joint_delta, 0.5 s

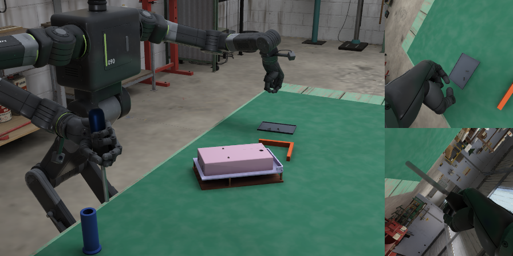R joints 65 101 -86 113 -37 -25 35, 465 -570 293, 70 -71 -8, 70 71 -12, 0, tips 16 42 121, 23 56 124, 6 55 123, -10 37 75, -22 36 73. L joints 59 55 -51 86 50 -109 92, 478 428 166, -19 -24 -95, -21 -94 28, 2, tips 17 -34 107, 18 -59 108, 7 -43 74, -10 -41 65, -21 -39 59. Torso joints 314. Base. Camera 1081 -1256 719, -46 81 -37, 87 49 -1

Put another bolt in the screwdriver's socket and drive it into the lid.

R498503507502513505491500t500500500i499498499m500500500r500503489l501503486 L414450455432378523814500t500500500i500499500m500500500r500501501l501500501 T498 B500500500
